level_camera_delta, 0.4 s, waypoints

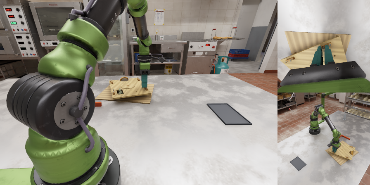R 26 255 642, 0 100 0, 5 0 -100, 12. Camera 314, -1 43 90, 100 1 0

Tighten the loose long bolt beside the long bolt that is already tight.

R502500497500435500500
